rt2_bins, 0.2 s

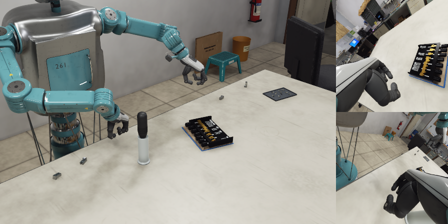R 493 -12 63, -8 -12 -99, -20 98 -10, 6, tips 18 32 106, 18 63 108, 6 43 74. L 501 401 161, 0 0 -100, -77 -64 0, 7, tips 18 -32 106, 18 -63 108, 6 -44 75. Base. Camera 1511 -653 823, -66 58 -48, 66 75 0

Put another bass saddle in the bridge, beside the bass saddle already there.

0 138 107 110 142 120 162 238 128 128 128 128 128 128 128 128 128 128 128 128 128 128 128 237 128 128 128 128 128 128 128 128 128 128 128 128
